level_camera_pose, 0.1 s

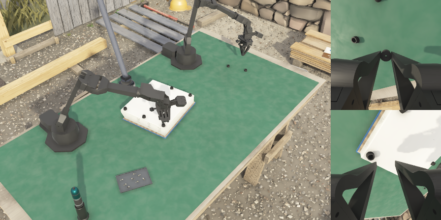R -22 1151 1222, 4 92 40, -19 -38 90, 34. L 491 1207 1859, -1 98 -21, -18 21 96, 18. Camera 1271, -1 67 74, 100 1 0
R494788556504592540481462590034 L623802715499598479482521596018

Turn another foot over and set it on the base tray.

R494784559511580559473445579034 L615799707499595468478531593014
